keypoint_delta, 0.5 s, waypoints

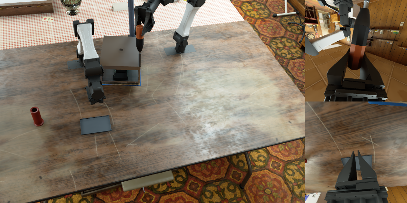R -185 1227 998, -1 100 0, 96 1 29, 11. L 23 951 1178, -41 18 -89, 88 -15 -44, 34. Camera 2071, 7 78 63, 100 -9 0

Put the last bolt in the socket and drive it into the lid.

R500500500 L503507487493510506511505497
